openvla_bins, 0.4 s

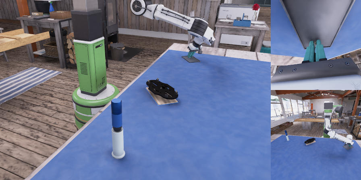R 445 -280 1724, -19 56 81, -93 17 -33, 8. Base. Camera 557, 0 -89 -46

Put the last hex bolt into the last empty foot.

126 120 120 126 125 126 0 128 128 128
